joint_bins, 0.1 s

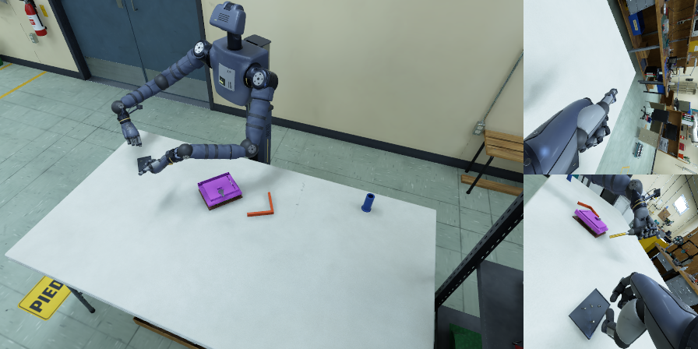R joints 44 38 -39 68 90 -76 -70, 583 -247 876, 1 8 -100, 20 98 8, 4, tips 17 33 106, 18 61 108, 6 43 74, -10 40 66, -21 39 59. L joints 34 16 -32 83 46 -38 119, 691 16 1000, 42 -90 9, -62 -21 76, 0, tips 65 -96 80, 22 -32 67, 5 -29 64, -12 -30 66, -28 -40 73. Torso joints 744. Base. Camera 1099 1199 2042, -50 -49 -71, -69 72 0

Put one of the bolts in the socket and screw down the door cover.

128 127 128 128 128 128 128 10 128 128 128 128 128 128 128 128 128 128 128 128 128 128 128 128 129 128 129 129 128 128 0 128 128 128 128 128 128 128 128 128 128 128 128 128 128 128 128 128 128 125
